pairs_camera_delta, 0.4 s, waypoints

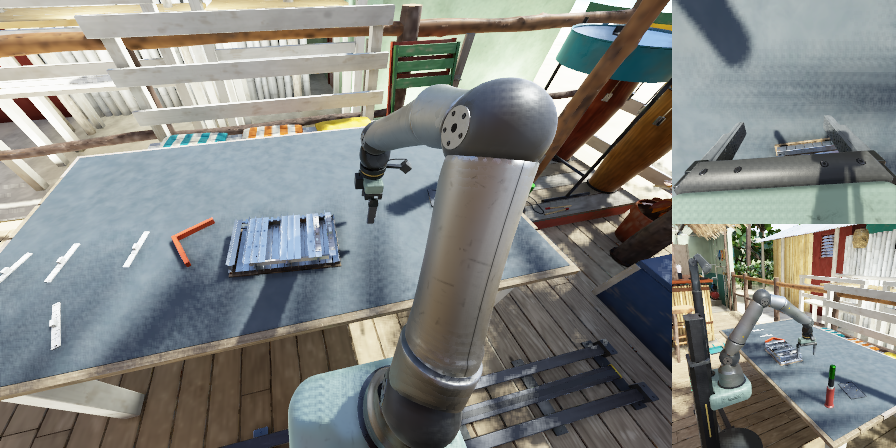R 97 -57 764, -1 67 74, 5 74 -67, 110. Base. Camera 630, 0 -67 -74

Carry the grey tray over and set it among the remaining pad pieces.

position x=+148 y=-43 z=+49 rotation rx=+0.1 ry=+2.4 rz=+2.8 | base forward=+0 left=+0 turn_left=+0.0
